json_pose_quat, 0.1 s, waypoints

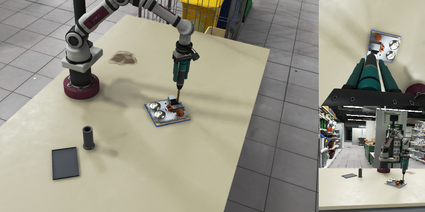R 466 81 929, 1 0 -100, -66 -75 -1, 42. Camera 786 -1160 1820, -24 73 -64, 93 36 7
{"arm": {"position": [0.466, 0.081, 0.929], "rotation": [0.001, -0.936, 0.351, -0.006], "gripper": 0.042}}

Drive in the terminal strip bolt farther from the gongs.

{"arm": {"rotation": [0.001, -0.936, 0.353, -0.007], "gripper": 0.051}}
